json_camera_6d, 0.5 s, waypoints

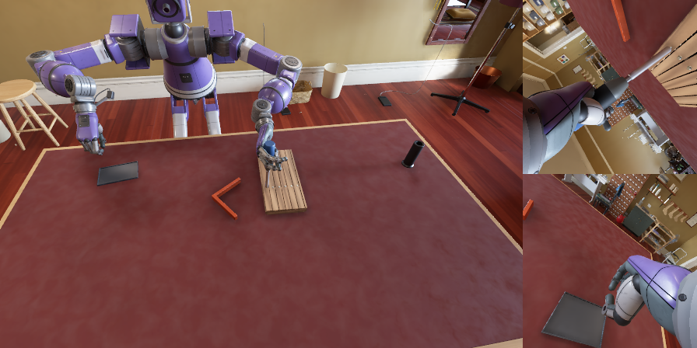R -567 -83 953, -2 68 73, 16 73 -67, 2, tips 18 35 106, 19 60 108, 6 44 74, -10 40 66. L 71 -40 861, 74 57 -37, 68 -62 40, 0, tips 18 -68 114, 22 -74 125, 5 -41 120, -13 -61 121. Base. Camera 789, 2 -68 -73
{"right": {"position": [-0.567, -0.083, 0.953], "rotation": [0.987, -0.105, 0.126, 0.162, 0.725, -0.669], "gripper": 0.002, "thumb": [0.018, 0.035, 0.106], "index": [0.019, 0.060, 0.108], "middle": [0.006, 0.044, 0.074], "ring": [-0.010, 0.040, 0.066]}, "left": {"position": [0.071, -0.040, 0.861], "rotation": [0.002, 0.539, 0.842, 0.677, -0.621, 0.395], "gripper": 0.000, "thumb": [0.018, -0.068, 0.114], "index": [0.022, -0.074, 0.125], "middle": [0.005, -0.041, 0.120], "ring": [-0.013, -0.061, 0.121]}, "base": [0.000, 0.000, 0.000]}

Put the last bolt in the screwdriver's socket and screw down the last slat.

{"right": {"position": [-0.567, -0.083, 0.953], "rotation": [0.987, -0.104, 0.126, 0.162, 0.725, -0.669], "gripper": 0.002, "thumb": [0.018, 0.035, 0.106], "index": [0.019, 0.060, 0.108], "middle": [0.006, 0.043, 0.074], "ring": [-0.010, 0.041, 0.066]}, "left": {"position": [0.071, -0.036, 0.865], "rotation": [0.010, 0.535, 0.845, 0.676, -0.626, 0.388], "gripper": 0.000, "thumb": [0.021, -0.087, 0.101], "index": [0.021, -0.063, 0.123], "middle": [0.005, -0.037, 0.118], "ring": [-0.013, -0.061, 0.121]}, "base": [0.000, 0.000, 0.000]}
